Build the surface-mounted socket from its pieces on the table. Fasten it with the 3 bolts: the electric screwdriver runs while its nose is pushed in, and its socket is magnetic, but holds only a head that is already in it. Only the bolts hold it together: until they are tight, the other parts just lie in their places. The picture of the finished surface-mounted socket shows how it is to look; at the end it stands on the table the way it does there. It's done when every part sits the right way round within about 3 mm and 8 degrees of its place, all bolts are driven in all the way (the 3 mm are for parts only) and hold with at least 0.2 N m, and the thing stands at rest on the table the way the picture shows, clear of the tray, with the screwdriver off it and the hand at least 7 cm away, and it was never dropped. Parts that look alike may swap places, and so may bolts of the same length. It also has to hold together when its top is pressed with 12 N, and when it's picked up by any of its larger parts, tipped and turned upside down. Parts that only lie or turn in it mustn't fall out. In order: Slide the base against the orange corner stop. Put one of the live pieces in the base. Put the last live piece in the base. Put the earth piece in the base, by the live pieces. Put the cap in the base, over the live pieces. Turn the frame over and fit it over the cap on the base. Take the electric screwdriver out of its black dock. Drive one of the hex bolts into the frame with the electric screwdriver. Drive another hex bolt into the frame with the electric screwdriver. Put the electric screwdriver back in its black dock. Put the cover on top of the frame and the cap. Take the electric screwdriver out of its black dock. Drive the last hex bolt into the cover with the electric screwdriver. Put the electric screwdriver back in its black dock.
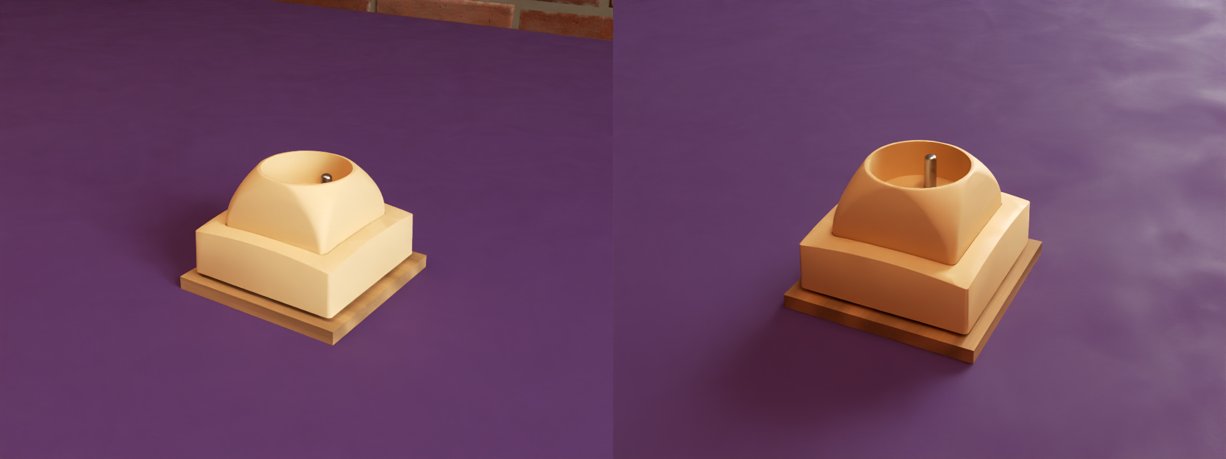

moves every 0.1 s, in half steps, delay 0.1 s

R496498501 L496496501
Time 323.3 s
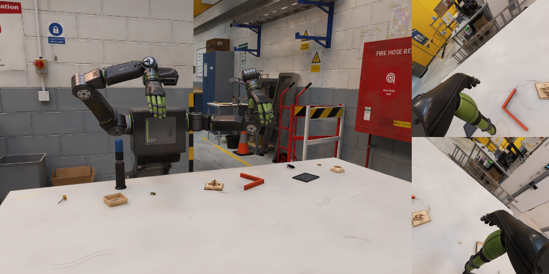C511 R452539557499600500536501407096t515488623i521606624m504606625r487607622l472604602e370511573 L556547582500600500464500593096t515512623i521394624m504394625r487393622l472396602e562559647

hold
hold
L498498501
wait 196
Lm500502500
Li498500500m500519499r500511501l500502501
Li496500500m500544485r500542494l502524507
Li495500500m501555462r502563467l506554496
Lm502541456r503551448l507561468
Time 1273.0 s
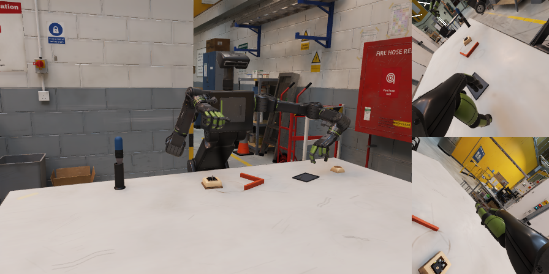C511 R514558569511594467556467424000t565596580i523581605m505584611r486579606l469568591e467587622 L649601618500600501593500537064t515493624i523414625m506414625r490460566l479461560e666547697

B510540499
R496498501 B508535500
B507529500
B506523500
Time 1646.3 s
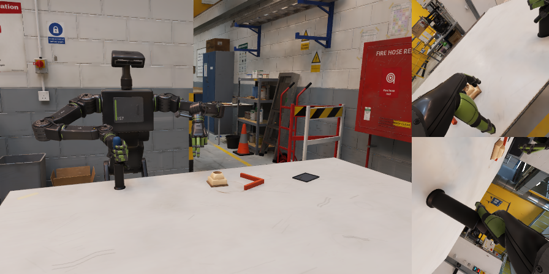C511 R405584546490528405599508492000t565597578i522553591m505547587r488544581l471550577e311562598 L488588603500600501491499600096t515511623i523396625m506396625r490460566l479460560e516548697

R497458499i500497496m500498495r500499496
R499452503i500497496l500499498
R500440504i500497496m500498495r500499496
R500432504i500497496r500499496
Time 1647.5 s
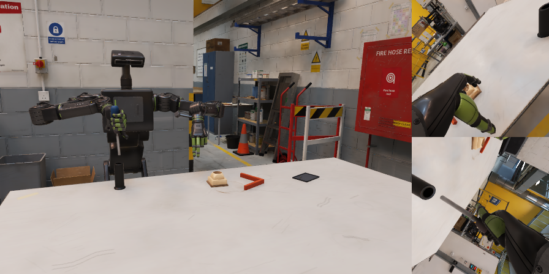C511 R405552546490528405599508492000t564596579i522548589m505543584r489540579l471547575e312545594 L488588603500600501491499600096t515511623i523396625m506396625r490460566l479460560e516547697

Rm500499494r500499495
Rm500499494l500499498
hold
Rm500499494r500499495
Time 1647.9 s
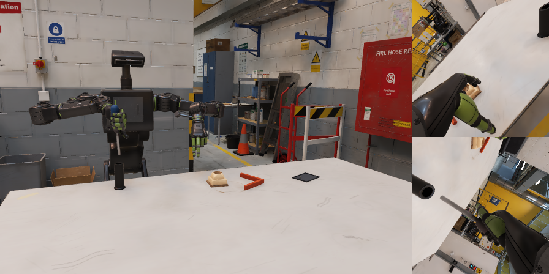C511 R405552546490528405599508492000t564596579i522548589m505543584r489539579l471546575e312545594 L488588603500600501491499600096t515511623i523396625m506396625r490460566l479460560e516547697

Ri500497495l500499498
Rm500499494
hold
Rm500499494
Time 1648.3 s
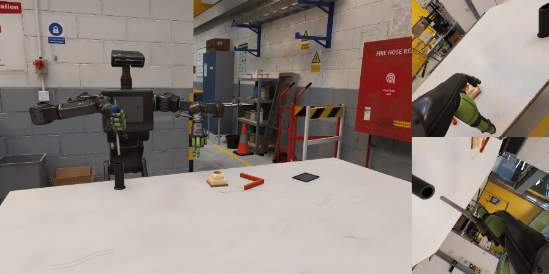C511 R405552546490528405599508492000t564596579i522547588m505542583r489539578l471545575e312545594 L488588603500600501491499600096t515511623i523396625m506396625r490460566l479460560e516547697

Rr500499495
hold
Rm500499494
Rl500499498
hold
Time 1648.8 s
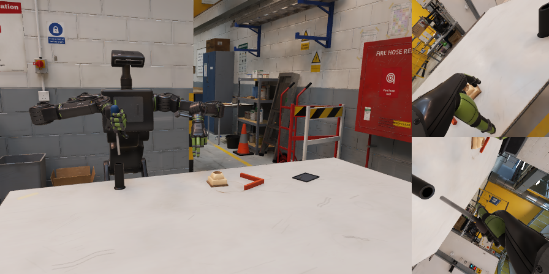C511 R405552546490528405599508492000t564596579i522547588m505541583r489538578l471545575e312545594 L488588603500600501491499600096t515511623i523396625m506396625r490460566l479460560e516547697

Ri500498495r500500495
Rl500499497
hold
Rm500499494
Ri500498495
hold
Rm500499493
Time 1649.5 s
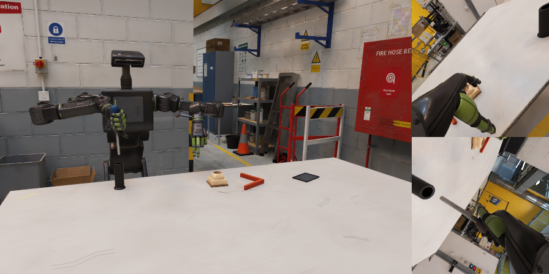C511 R405552546490528405599508492000t564596579i521546588m505541583r489538578l471544574e312545594 L488588603500600501491499600096t515511623i523396625m506396625r490460566l479460560e516547697

hold
Ri500498495
hold
hold
Rr500500495
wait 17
R499498503
R508506510
R521516518
R542530532501500502500
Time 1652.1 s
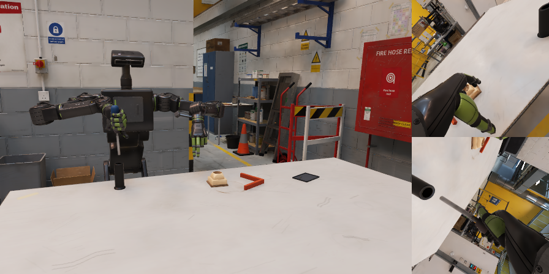C511 R407553547490528405599508492000t564596579i521546588m505540583r489538578l471544574e314546593 L488588603500600501491499600096t515511623i523396625m506396625r490460566l479460560e516547697

R558540540500500504500
R569548547500500504500e576524491
R569548547500500504500
R566548546499500503500
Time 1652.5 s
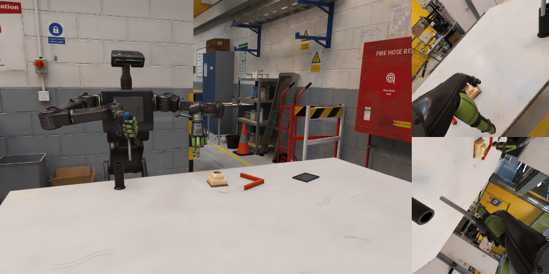C511 R420563556489527404599511492000t564596579i521546588m505540583r489538578l471544574e329551592 L488588603500600501491499600096t515511623i523396625m506396625r490460566l479460560e516547697

R560544542499500503500
R544530533
R527516522501500502500
R510508511
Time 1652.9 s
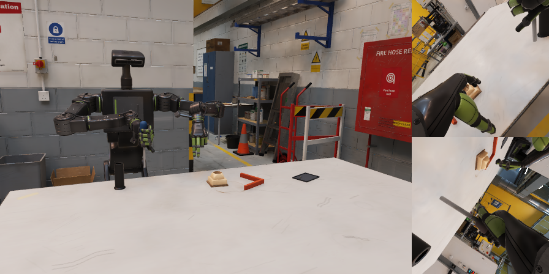C511 R432571563488526404599513491000t564596579i521546588m505540583r489538578l471544574e341556593 L488588603500600501491499600096t515511623i523396625m506396625r490460566l479460560e516547697

Re506496498
hold
hold
hold
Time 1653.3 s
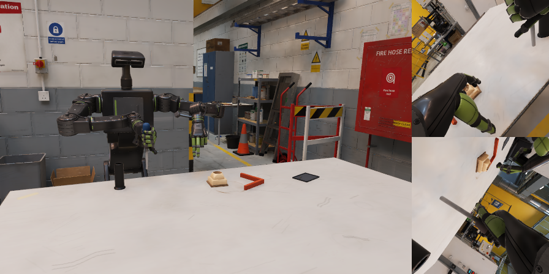C511 R432572564488526404599514491000t564596579i521546588m505540583r489538578l471544574e342556593 L488588603500600501491499600096t515511623i523396625m506396625r490460566l479460560e516548697

B501502500
B502506500
B503512500
B504518500
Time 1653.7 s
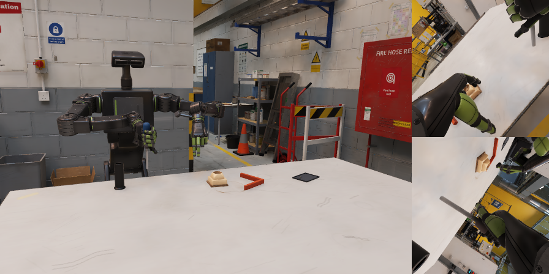C511 R434572564488526404599514491000t564596579i521546588m505540583r489538578l471544574e345556593 L489588603500600501491499600096t515511623i523396625m506396625r490460566l479460560e518548698

B506523500
B507528500
B508533500
B509538500
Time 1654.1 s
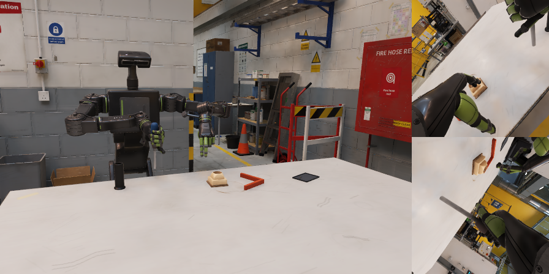C511 R445572565488526404599514491000t564596579i521546588m505540583r489538578l471544574e357556594 L500588604500600501491499600096t515511623i523396625m506396625r490460566l479460560e530548699

B511542500
B512546500
B513550500
B513553500
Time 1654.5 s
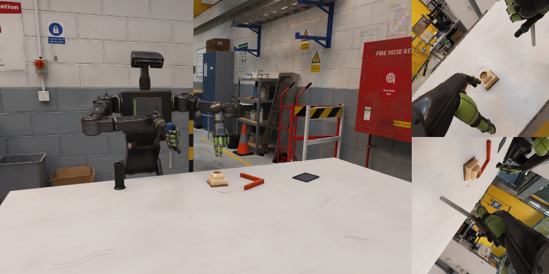C511 R464572567488526404599514491000t564596579i521546588m505540583r489538578l471544574e377556596 L520588606500600501491499600096t515511623i523396625m506396625r490460566l479460560e550548701

B514556500
B515559500
B516562500
B516563500
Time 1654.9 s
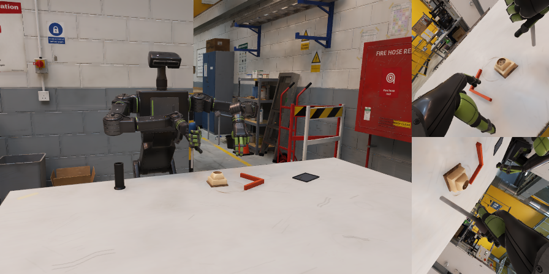C511 R490572570488526404599514491000t564596579i521546588m505540583r489538578l471544574e403556599 L545588609500600501491499600096t515511623i523396625m506396625r490460566l479460560e576548703

B516564499
B517566499
B517567500
B517566500
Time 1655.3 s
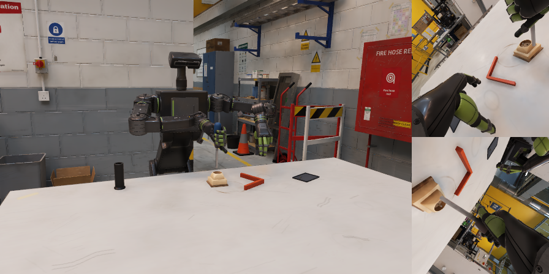C511 R519572572488526404599514491000t564596579i521546588m505540583r489538578l471544574e432556602 L574588611500600501492499600096t515511623i523396625m506396625r490460566l479460560e606548706

B516565500
B516565500
B516564500
B516562500
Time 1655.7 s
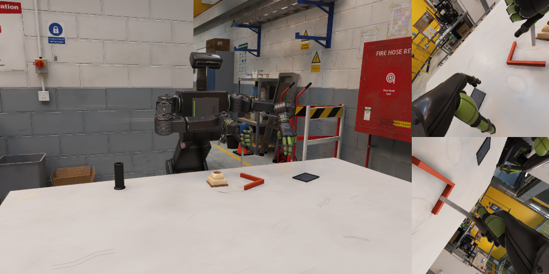C511 R548572575488526404599514491000t564596579i521546588m505540583r489538578l471544574e461556605 L603588614500600501492499600096t515511623i523396625m506396625r490460566l479460560e635548709

B515559500
B515557500
B514554500
B513551500
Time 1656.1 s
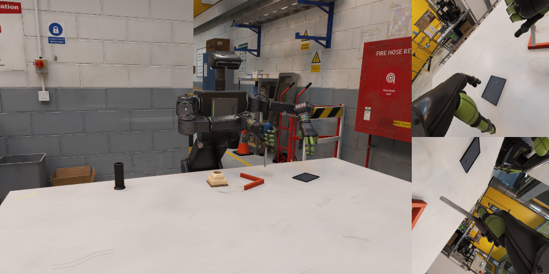C511 R574572578488526404599514491000t564596579i521546588m505540583r489538578l471544574e486556607 L630588617500600501492499600096t515511623i523396625m506396625r490460566l479460560e660548711

B512547500
B511543500
B509538500
B508533500
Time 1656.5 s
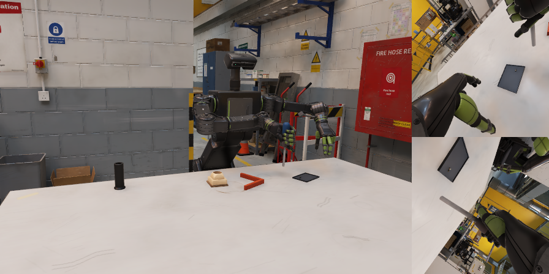C511 R595572580488526404599514491000t564596579i521546588m505540583r489538578l471544574e506556609 L650588619500600501492499600096t515511623i523396625m506396625r490460566l479460560e680548713

B507529500
B506524500
B505519500
B504513500
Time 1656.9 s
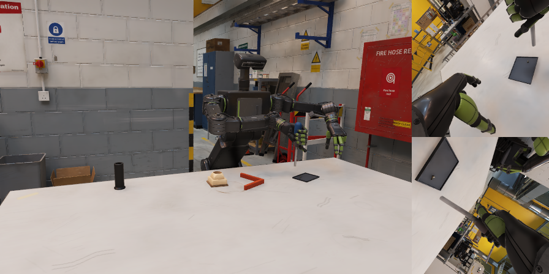C511 R607572581488526404599514491000t564596579i521546588m505540583r489538578l471544574e517556610 L662588620500600501492499600096t515511623i523396625m506396625r490460566l479460560e691548714

B502507500
hold
hold
hold
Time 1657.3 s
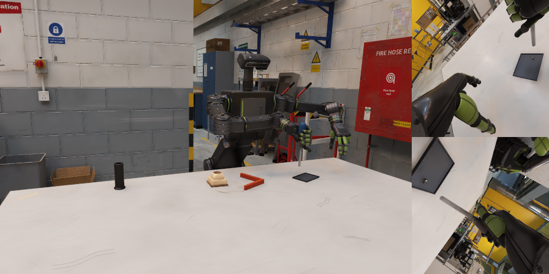C511 R609572581488526404599514491000t564596579i521546588m505540583r489538578l471544574e518556610 L665588620500600501492499600096t515511623i523396625m506396625r490460566l479460560e693548714

hold
hold
hold
hold
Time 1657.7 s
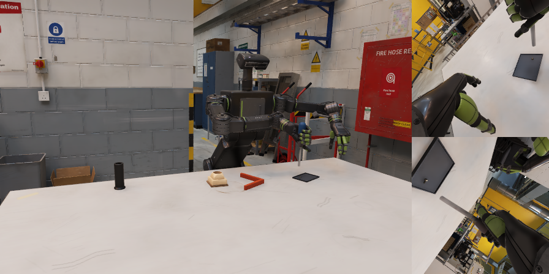C511 R609572581488526404599514491000t564596579i521546588m505540583r489538578l471544574e519556610 L665588620500600501492499600096t515511623i523396625m506396625r490460566l479460560e692548715

hold
hold
hold
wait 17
R501506504
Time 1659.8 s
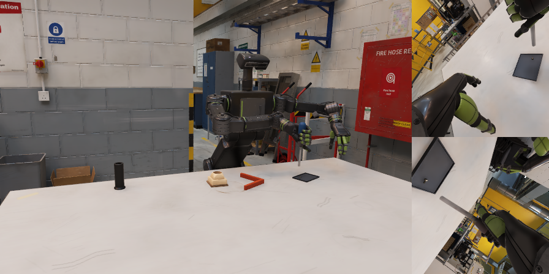C511 R609572581488526404599514491000t564596579i521546588m505540583r489538578l471544574e519556610 L665588620500600501492499600096t515511623i523396625m506396625r490460566l479460560e692548715

R507524506
R509540507500498500500
R511544507
R508534505
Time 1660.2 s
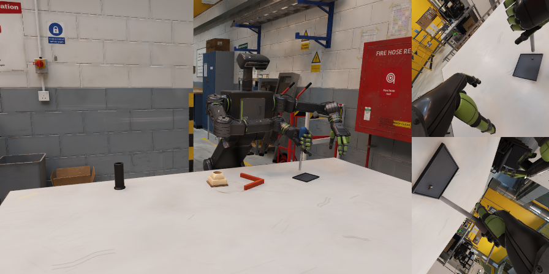C511 R612580582488525404599514492000t564596579i521546588m505540583r489538578l471544574e521560611 L665588620500600501492499600096t515511623i523396625m506396625r490460566l479460560e692548715

hold
R499500503501498497500
hold
R496498501502500499500
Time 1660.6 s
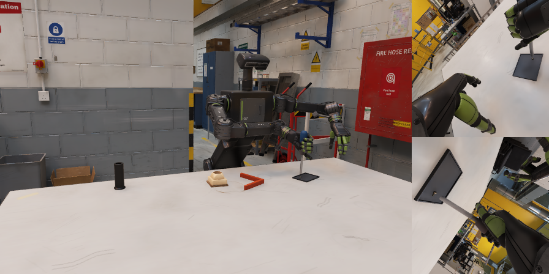C511 R612582583489526404599513493000t564596579i521546588m505540583r489538578l471544574e521562612 L665588620500600501492499600096t515511623i523396625m506396625r490460566l479460560e692548715

hold
hold
R499496503
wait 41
R498498501
R502502499
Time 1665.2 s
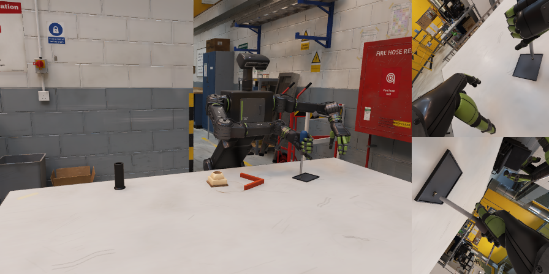C511 R612582583489526404599513492000t564596579i521546588m505540583r489538578l471544574e521562612 L665588620500600501492499600096t515511623i523396625m506396625r490460566l479460560e693548715

R503508497502502499500
R502512495
R504512494
R506512498
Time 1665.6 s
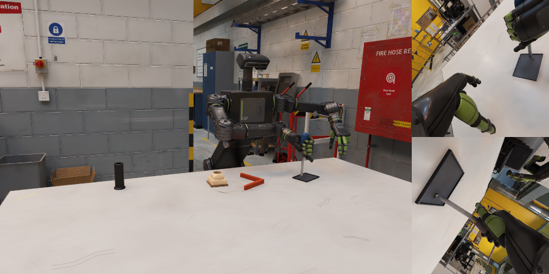C511 R614585581488526404599513491000t564596579i521546588m505540583r489538578l471544574e522563613 L665588620500600501492499600096t515511623i523396625m506396625r490460566l479460560e693548715

R503508501501502497500
R499504503
R496500501
R493498503
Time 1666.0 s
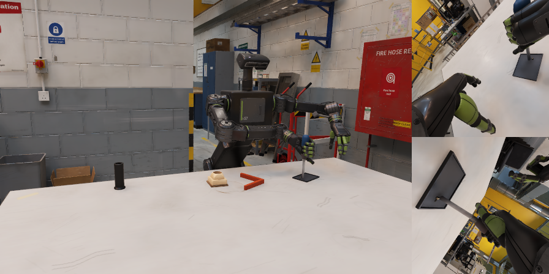C511 R614587581487527404599513490000t564596579i521546588m505540583r489538578l471544574e523565613 L665588620500600501492499600096t515511623i523396625m506396625r490460566l479460560e693548715

R491498505
R491496510
R489496510
R488496509
